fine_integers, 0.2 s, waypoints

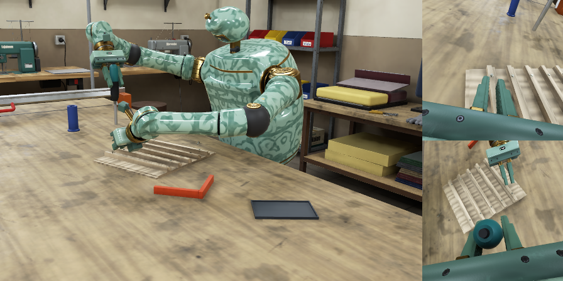R 595 -129 226, 0 60 -80, 100 0 0, 29. L 669 49 57, 7 -86 -51, -100 -8 -1, 13. Base. Camera 1205 1282 439, -57 -78 -26, -81 58 2
59470,-12933,22636,-18488,-18478,-6199,2948,66941,4918,5744,16647,-15451,9500,1327,0,0,0

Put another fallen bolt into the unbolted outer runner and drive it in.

60576,-10876,22507,-18491,-18490,-6208,121,66240,5935,6594,16432,-15683,9243,1118,1,-21,1
